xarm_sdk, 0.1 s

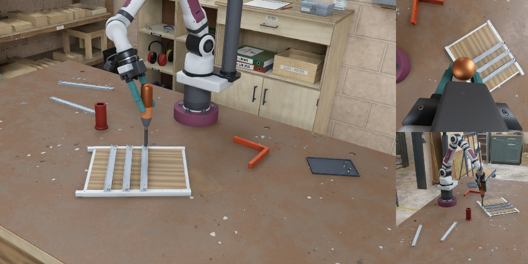R 322 13 163, -1 46 -89, 100 -1 -1, 36. Camera 1260 739 690, -77 -44 -46, -52 85 6
arm.set_servo_cartesian([322.0, 12.8, 162.5, -179.3, -27.6, 89.3])
arm.set_gripper_position(387)

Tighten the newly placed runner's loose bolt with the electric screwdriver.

arm.set_servo_cartesian([320.3, 12.6, 162.4, -179.7, -27.7, 89.5])
arm.set_gripper_position(281)
